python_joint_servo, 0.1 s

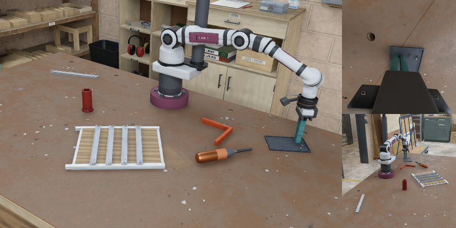R joints -90 75 38 -22 79 -52, 3 566 16, -1 0 -100, 88 48 0, 6. Camera 1260 738 690, -77 -44 -46, -52 85 6
arm.servo_j([-1.562, 1.302, 0.669, -0.391, 1.388, -0.900])
arm.gripper.move(0.006)

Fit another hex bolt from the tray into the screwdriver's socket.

arm.servo_j([-1.562, 1.305, 0.667, -0.390, 1.387, -0.900])
arm.gripper.move(0.021)
